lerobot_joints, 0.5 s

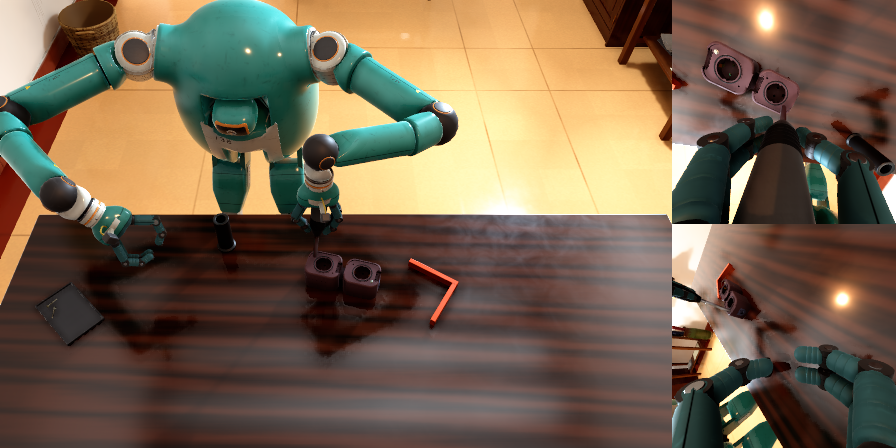R joints 70 75 -49 105 -64 57 -87, 498 -147 913, 6 70 -71, 55 -62 -57, 20, tips 0 -19 129, 12 18 131, -12 18 131. L joints 83 70 -48 116 -86 98 -15, 439 209 934, -1 -5 -100, 18 -98 5, 24, tips 0 20 145, 12 -20 147, -12 -22 146. Torso joints 427. Base. Camera 1255 255 1935, -64 0 -77, -1 100 1
{"right_j1.pos": 70.0, "right_j2.pos": 74.6, "right_j3.pos": -48.9, "right_j4.pos": 104.7, "right_j5.pos": -63.8, "right_j6.pos": 56.7, "right_j7.pos": -86.9, "right_grip.pos": 16, "right_thumb_x.pos": 0.0, "right_thumb_y.pos": -19.4, "right_thumb_z.pos": 129.4, "right_index_x.pos": 11.5, "right_index_y.pos": 18.0, "right_index_z.pos": 130.5, "right_middle_x.pos": -11.5, "right_middle_y.pos": 18.1, "right_middle_z.pos": 130.9, "left_j1.pos": 82.9, "left_j2.pos": 70.1, "left_j3.pos": -47.7, "left_j4.pos": 116.5, "left_j5.pos": -86.3, "left_j6.pos": 98.1, "left_j7.pos": -14.9, "left_grip.pos": 19, "left_thumb_x.pos": 0.0, "left_thumb_y.pos": 20.0, "left_thumb_z.pos": 144.7, "left_index_x.pos": 11.5, "left_index_y.pos": -19.9, "left_index_z.pos": 146.7, "left_middle_x.pos": -11.5, "left_middle_y.pos": -22.2, "left_middle_z.pos": 146.4, "t1.pos": 426.9, "forward.pos": 0.0, "left.pos": 0.0, "turn_left.pos": 0.0}

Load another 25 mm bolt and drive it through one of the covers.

{"right_j1.pos": 70.0, "right_j2.pos": 74.7, "right_j3.pos": -48.9, "right_j4.pos": 104.7, "right_j5.pos": -63.8, "right_j6.pos": 56.7, "right_j7.pos": -86.9, "right_grip.pos": 16, "right_thumb_x.pos": 0.0, "right_thumb_y.pos": -19.3, "right_thumb_z.pos": 129.4, "right_index_x.pos": 11.5, "right_index_y.pos": 17.6, "right_index_z.pos": 130.8, "right_middle_x.pos": -11.5, "right_middle_y.pos": 17.5, "right_middle_z.pos": 130.6, "left_j1.pos": 68.0, "left_j2.pos": 82.0, "left_j3.pos": -38.5, "left_j4.pos": 111.4, "left_j5.pos": -72.9, "left_j6.pos": 83.0, "left_j7.pos": -34.8, "left_grip.pos": 7, "left_thumb_x.pos": 0.0, "left_thumb_y.pos": 1.7, "left_thumb_z.pos": 137.1, "left_index_x.pos": 11.5, "left_index_y.pos": -4.9, "left_index_z.pos": 141.5, "left_middle_x.pos": -11.5, "left_middle_y.pos": -7.1, "left_middle_z.pos": 141.4, "t1.pos": 426.5, "forward.pos": 0.0, "left.pos": 0.1, "turn_left.pos": 0.0}
